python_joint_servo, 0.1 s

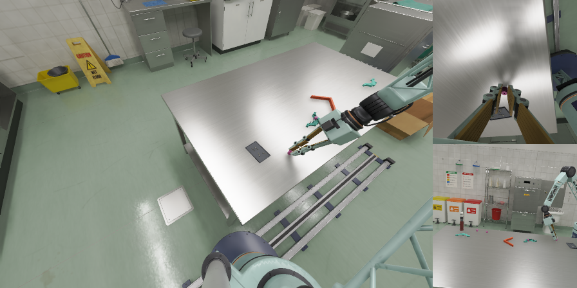R joints -4 40 117 34 47 -154, 594 176 34, -32 38 -87, -77 -64 0, 17. Torso joints 8. Base. Head 38 56. Camera 36 254 666, 44 35 -83, 62 -79 0
arm.servo_j([-0.071, 0.699, 2.047, 0.593, 0.816, -2.695])
arm.gripper.move(0.017)
torso.move(0.008)
base.move(0.000, 0.000, 0.000)
head.move(0.666, 0.974)

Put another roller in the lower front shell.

arm.servo_j([-0.083, 0.662, 2.062, 0.571, 0.793, -2.648])
arm.gripper.move(0.000)
